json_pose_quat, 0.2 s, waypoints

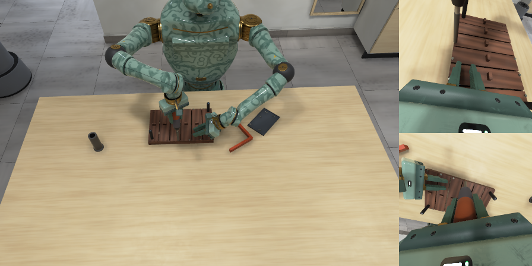R 578 -117 193, 1 0 -100, 50 -87 1, 34. L 549 -33 47, -6 -80 -60, -100 8 0, 20. Base. Camera 1361 -21 1190, -58 0 -82, 2 100 -1
{"right": {"position": [0.578, -0.117, 0.193], "rotation": [0.003, 0.966, 0.260, 0.003], "gripper": 0.034}, "left": {"position": [0.549, -0.033, 0.047], "rotation": [0.329, 0.606, -0.657, 0.303], "gripper": 0.020}, "base": [0.000, 0.000, 0.000]}

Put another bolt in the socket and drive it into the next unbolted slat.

{"right": {"position": [0.581, -0.119, 0.193], "rotation": [-0.001, 0.966, 0.258, 0.002], "gripper": 0.000}, "left": {"position": [0.548, -0.033, 0.047]}, "base": [0.000, 0.000, -0.001]}
